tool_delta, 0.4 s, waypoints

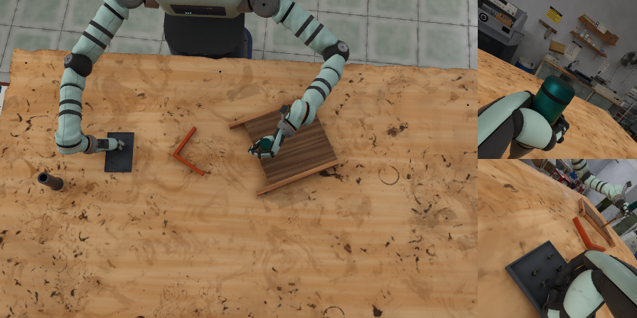R -437 1462 413, 1 100 0, 99 -1 12, 4, tips 15 27 89, 15 51 91, 6 37 60. L 47 1301 367, -97 22 -9, -10 -6 99, 0, tips 15 -43 99, 20 -45 104, 5 -35 100. Base. Camera 1466, 1 97 25, 100 -1 0

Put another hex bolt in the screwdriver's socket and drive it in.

R499499497500501501503t500498502i500501500m499500502 L496498502500502499500t509485491i496518491m500501499 B500501500
